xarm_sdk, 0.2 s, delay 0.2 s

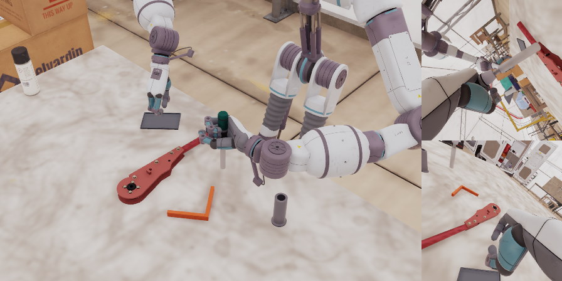R 489 -231 884, 0 0 -100, 91 42 0, 5, tips 24 40 133, 27 76 135, 9 55 93. L 618 92 1053, 67 -74 5, 74 67 -6, 0, tips 47 -77 128, 30 -52 80, 7 -50 80. Base. Camera 1337 900 1970, -52 -54 -66, -70 71 -3
right.set_servo_cartesian([488.9, -231.2, 883.7, -180.0, -0.1, 114.6])
right.set_gripper_position(35)
right.move_thumb(24.1, 40.2, 133.3)
right.move_index(26.6, 76.3, 135.4)
right.move_middle(8.9, 54.7, 93.2)
left.set_servo_cartesian([618.4, 91.6, 1053.3, -53.4, 85.6, -101.4])
left.set_gripper_position(0)
left.move_thumb(47.4, -77.3, 128.0)
left.move_index(29.8, -51.7, 80.0)
left.move_middle(7.1, -50.3, 80.2)
base.move(0.0, 0.0, 0.0)

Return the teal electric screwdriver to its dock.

right.set_servo_cartesian([488.7, -231.3, 883.3, -179.9, -0.1, 114.6])
right.set_gripper_position(36)
right.move_thumb(23.9, 40.1, 133.5)
right.move_index(26.5, 76.2, 135.8)
right.move_middle(8.9, 54.7, 93.3)
left.set_servo_cartesian([587.6, 187.7, 1068.0, -56.6, 85.3, -113.1])
left.move_thumb(46.0, -79.9, 126.2)
left.move_index(31.2, -59.4, 73.5)
left.move_middle(8.1, -50.3, 79.2)
base.move(0.0, -0.1, 0.0)
